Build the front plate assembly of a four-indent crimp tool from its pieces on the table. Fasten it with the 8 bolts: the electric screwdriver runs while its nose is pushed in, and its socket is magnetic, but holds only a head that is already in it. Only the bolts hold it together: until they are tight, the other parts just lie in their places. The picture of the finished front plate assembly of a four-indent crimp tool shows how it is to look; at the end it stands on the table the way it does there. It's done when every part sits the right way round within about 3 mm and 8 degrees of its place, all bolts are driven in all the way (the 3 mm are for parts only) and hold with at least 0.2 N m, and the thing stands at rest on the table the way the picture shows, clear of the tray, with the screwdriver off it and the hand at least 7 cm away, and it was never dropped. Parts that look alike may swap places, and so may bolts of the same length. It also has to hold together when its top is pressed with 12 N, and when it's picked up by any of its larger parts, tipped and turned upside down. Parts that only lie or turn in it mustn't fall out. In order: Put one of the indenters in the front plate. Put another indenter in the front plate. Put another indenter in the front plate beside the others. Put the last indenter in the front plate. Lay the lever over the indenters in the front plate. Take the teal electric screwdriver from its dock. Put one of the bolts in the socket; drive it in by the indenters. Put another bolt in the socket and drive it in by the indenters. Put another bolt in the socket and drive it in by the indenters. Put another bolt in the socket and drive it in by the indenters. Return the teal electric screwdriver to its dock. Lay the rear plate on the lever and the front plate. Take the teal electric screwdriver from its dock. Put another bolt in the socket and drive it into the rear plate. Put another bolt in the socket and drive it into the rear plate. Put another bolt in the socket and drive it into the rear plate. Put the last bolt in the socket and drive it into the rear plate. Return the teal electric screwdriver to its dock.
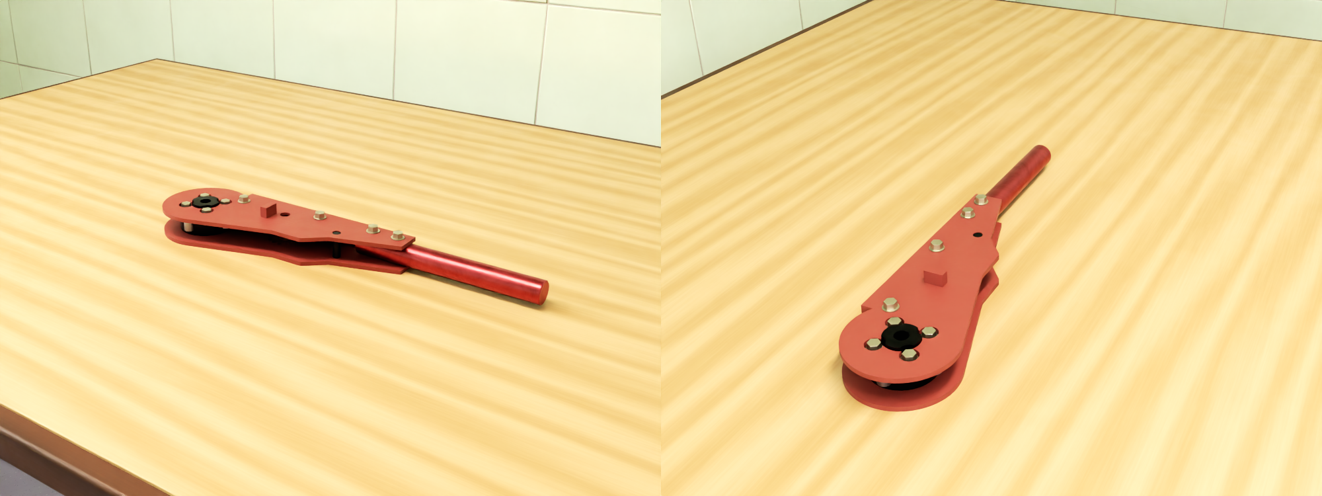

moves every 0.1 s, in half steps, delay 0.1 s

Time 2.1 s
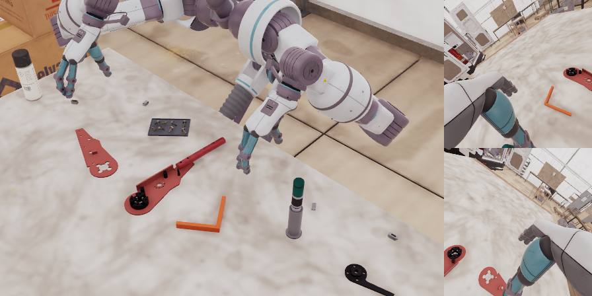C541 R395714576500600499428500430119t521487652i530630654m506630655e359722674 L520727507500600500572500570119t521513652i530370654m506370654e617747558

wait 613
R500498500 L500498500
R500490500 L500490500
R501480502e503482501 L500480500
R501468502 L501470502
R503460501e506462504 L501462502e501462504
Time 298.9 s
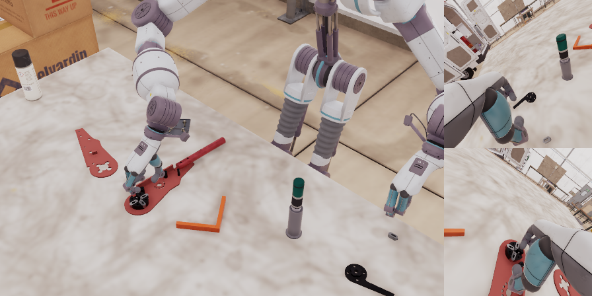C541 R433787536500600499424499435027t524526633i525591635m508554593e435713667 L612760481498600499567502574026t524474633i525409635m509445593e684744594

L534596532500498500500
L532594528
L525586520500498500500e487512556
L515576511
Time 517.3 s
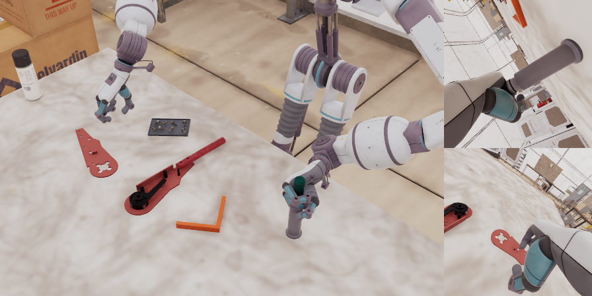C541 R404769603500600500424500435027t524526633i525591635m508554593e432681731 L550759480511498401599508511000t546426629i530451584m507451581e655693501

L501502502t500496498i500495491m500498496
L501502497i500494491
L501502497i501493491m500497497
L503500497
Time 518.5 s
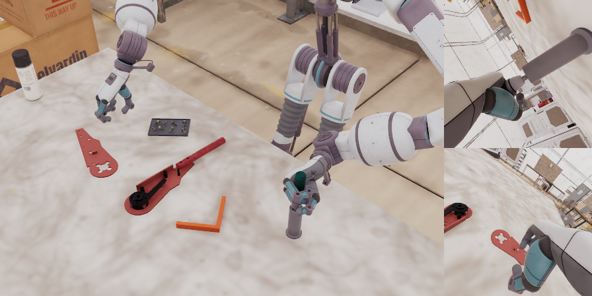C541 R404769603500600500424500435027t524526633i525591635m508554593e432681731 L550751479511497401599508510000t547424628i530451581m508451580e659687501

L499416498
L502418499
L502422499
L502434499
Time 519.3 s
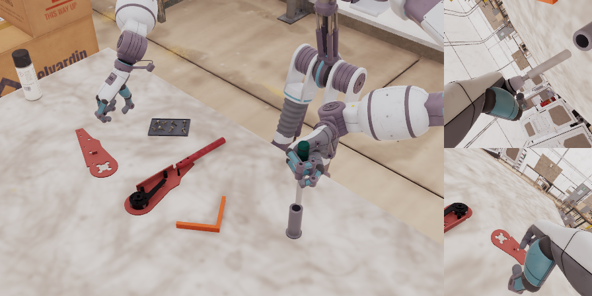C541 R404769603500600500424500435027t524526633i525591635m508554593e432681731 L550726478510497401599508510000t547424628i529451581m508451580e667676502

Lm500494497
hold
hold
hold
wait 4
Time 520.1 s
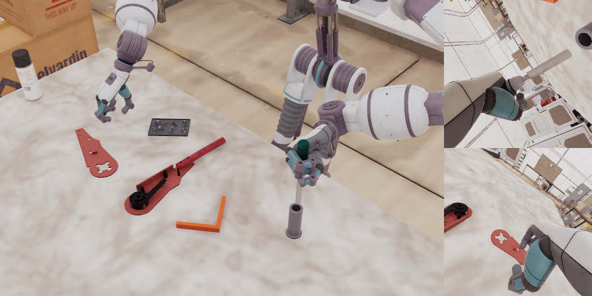C541 R404769603500600500424500435027t524526633i525591635m508554593e432681731 L550726478510497401599508510000t547424628i530451581m507450580e666676501

hold
hold
hold
Li502491491
hold
hold
hold
hold
hold
hold
Lm501493497
hold
hold
Li501491491
Lm500493497
hold
hold
hold
hold
Lm500493497
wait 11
Li501491492
hold
Lm500493497
hold
hold
Lm500494496
Li501491491
hold
hold
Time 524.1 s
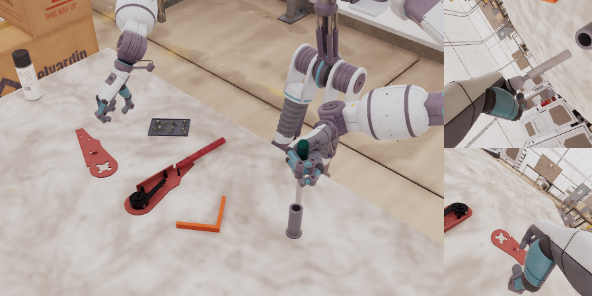C541 R404769603500600500424500435027t524526633i525591635m508554593e432681731 L550726478510497401599508510000t547424628i530450581m507450580e666676501

hold
hold
hold
hold
Li502491491
hold
hold
hold
hold
hold
hold
hold
hold
hold
hold
hold
hold
hold
Lm501493497
Li501491491
hold
hold
Lm500493497
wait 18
Lm500494496
hold
hold
hold
hold
hold
hold
hold
Lm500493497
hold
hold
hold
hold
hold
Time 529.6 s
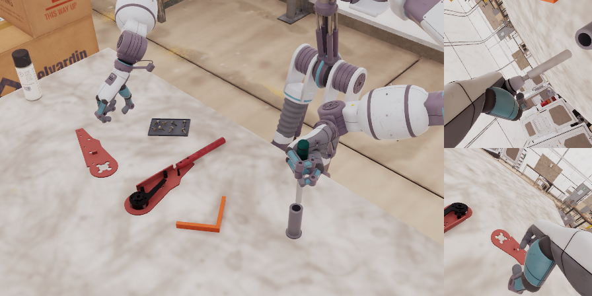C541 R404769603500600500424500435027t524526633i525591635m508554593e432681731 L550726478510497401599508510000t547424628i530450581m507450580e666676501

Li502491491
hold
hold
hold
hold
hold
hold
Li501491491
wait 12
Lm501494496
hold
hold
hold
hold
hold
Lm500493497
hold
hold
hold
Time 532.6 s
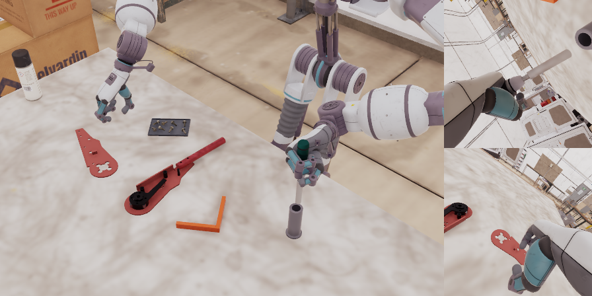C541 R404769603500600500424500435027t524526633i525591635m508554593e432681731 L550726478510497401599508510000t547424628i530450581m508450580e666676501

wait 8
Lm500493497
hold
Ri500499500
R506502504t500501500 L500490500
R515506511500498500500 L500478500
R529512519500494500500t500503500i500497500 L499458503
R540516527500492500500i500498499m500500499 L495442504502502499500
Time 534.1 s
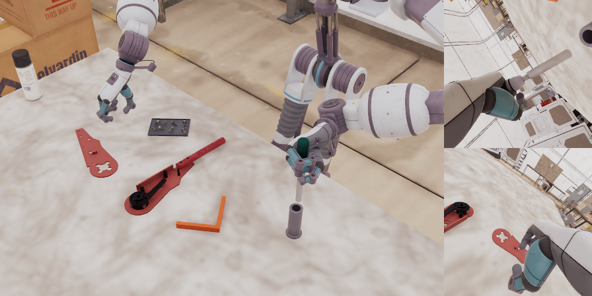C541 R407770605500600500425500434025t524527633i525589635m508554593e433681733 L550722479510497401599508510000t547424628i530450581m508450580e668674502

R552522536500490500500t501504499i501496499m500500496 L477440517503508501500
R564526544500488500500t501505498i501495498 L452454537503516501500
R572532550500486500500t500504499m500500496 L431472554503522501500
R577532550499486498500t500504499i500496499m500500496 L419482558500526500500e456516480
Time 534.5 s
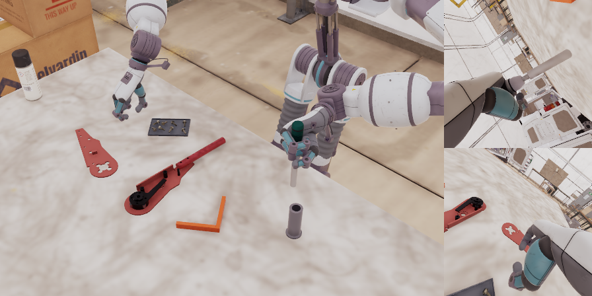C541 R417774612500600500430500429018t525531632i526584634m508555589e436679738 L543713483503498400600508503000t547424628i530450581m508450580e668672501

R576532548499486498500t500502500i500498500m500500496 L416490562500526500500
R572532548499486498500t500503500i500498500m500500496 L416492560502528499500m500494496
R555532539500488500500i500498500m500500496 L418490561503528501500
R538542526t500503500i500497500m501500496 L421490562503528501500e449516485
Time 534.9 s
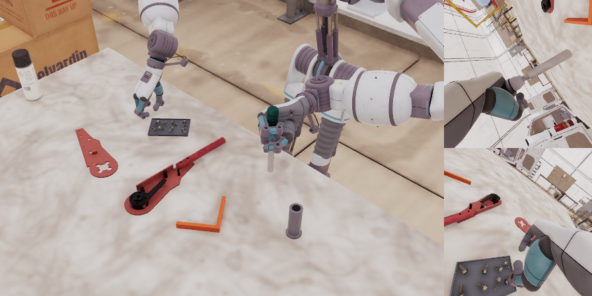C541 R433781623500600499438499422012t525535632i526581633m508555584e440676747 L523710497482498402598508482000t547424628i530450581m507450580e656678497

R518544513t500503500i500497500m501500496 L422492564503528501500
R503536503t500503499i500497500m500501497 L420490560502528499500e445510485
R498520501t500503499i500497500m500501498 L419490558502528499500
R500508500t500503500i500497500 L418488561502528499500
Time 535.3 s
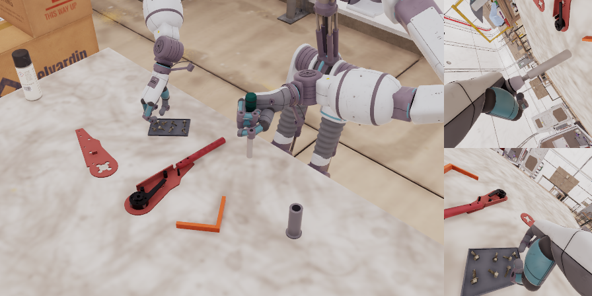C541 R435789624500600500439500421007t525539631i527577633m509555579e441679747 L506708510465498407593508465000t547424628i530450581m507450580e644682493

Rt500503500i500497500 L421488562502528499500e438508489
Rt500503500i500497500 L421490562502528499500
Rt500503500i500497500 L419492558503528501500e436502490
Rt500503500i500497500 L419496557502528499500m500493497
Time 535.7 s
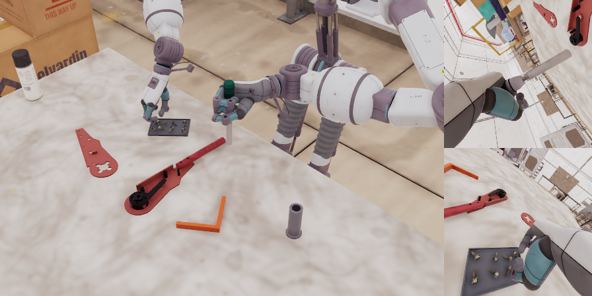C541 R435789624500600500439500421002t525542631i527574633m509556579e441679747 L489706523448498415585509448000t547424628i530450581m507450580e630684491

Rt499498502i499503502m500499510 L419492557502528499500
L419492558502528499500e435496493
L419490558502528499500
Rm499500506 L419488558502528499500
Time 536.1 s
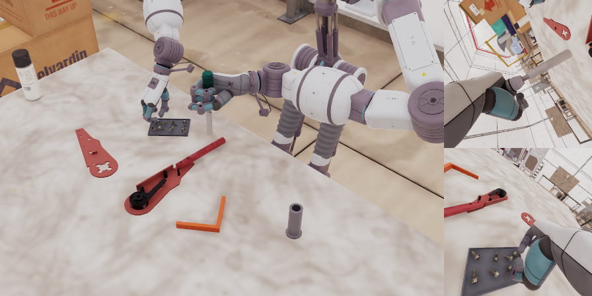C541 R435789624500600500439500421005t524541633i526576635m509554588e441679747 L471704535433498426574509433000t547424628i530450581m507450580e616685490

L419492558503528497500e430492497
L418488559503528497500
L416486560502528499500e425486501
L416490562502530499500
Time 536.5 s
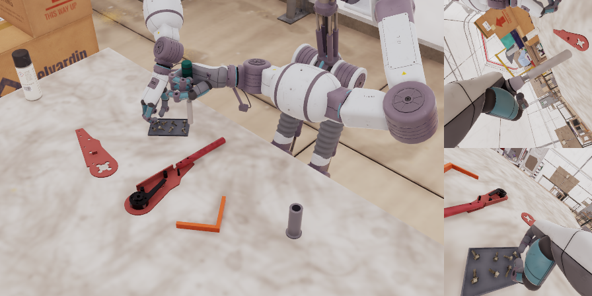C541 R435789624500600500439500421005t524540633i526577635m508554592e441679747 L456703546422499437562509422000t547424628i530450581m507450580e605684489

L416490560502530499500
L418490555503528497500e426492509
L418488555501528497500
L416486555501528497500
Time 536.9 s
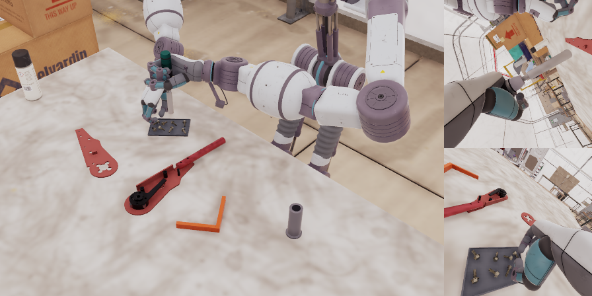C541 R435789624500600500439500421005t524540633i526577635m508554592e441679746 L439701559412499453546509412000t547424628i530450581m507450580e590684491

L424490553501526497500e432498519
L433490545502522499500m501494496
L451494534502518499500
L466500524501512497500
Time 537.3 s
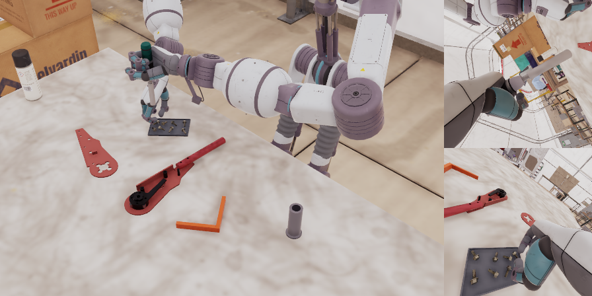C541 R435789624500600500439500421005t524540633i526577635m508554592e441679747 L423699570405499469531509405000t547424628i530450581m508450580e576685495

L481498512501506497500
hold
L500500500
Lm500494497
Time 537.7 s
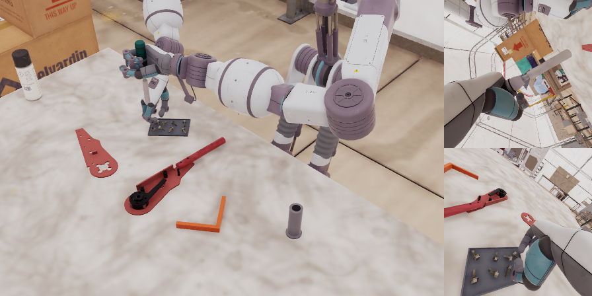C541 R435789624500600500439500421005t524540633i526577635m508554592e441679747 L420699572404500472528509404000t547424628i530450581m508450580e572686497

hold
hold
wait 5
L500500500499502498500
hold
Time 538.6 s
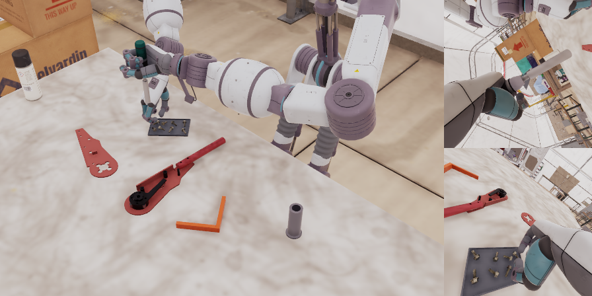C541 R435789624500600500439500421005t524540633i526577635m508554592e441679747 L420699572404500472527509404000t547424628i530450581m508450580e572686497

L500498500501500497500
hold
hold
Li502491492
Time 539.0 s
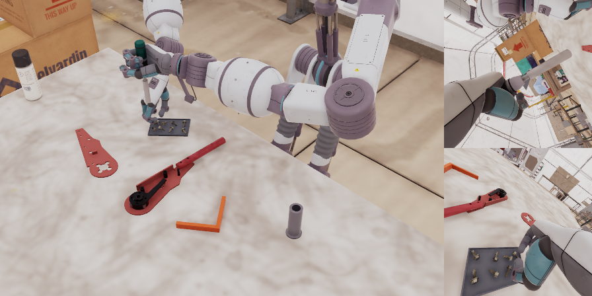C541 R435789624500600500439500421005t524540633i526577635m508554592e441679747 L420699572404500473527509404000t547424628i530450581m508450580e572686497

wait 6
Li501491491
hold
hold
hold
Lm499494497
hold
hold
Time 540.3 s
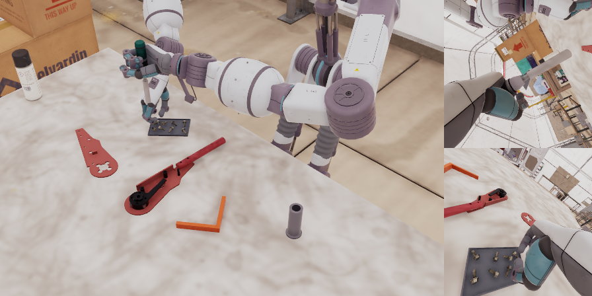C541 R435789624500600500439500421005t524540633i526577635m508554592e441679747 L420699572404500473527509404000t547424628i530450581m507450580e571686497

hold
Lm501495496
hold
hold
hold
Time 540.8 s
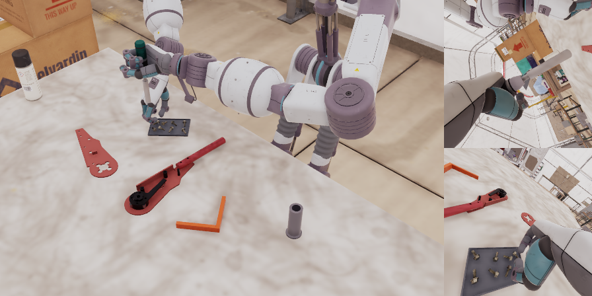C541 R435789624500600500439500421005t524540633i526577635m508554592e441679747 L420699572404500473527509404000t547424628i530450581m508450580e572686496

hold
hold
Lm500494497
hold
hold
hold
hold
hold
hold
hold
Li501491492
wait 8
R504508494 Li501491491
R508516488500502500500e494514485
R511524483500504500500
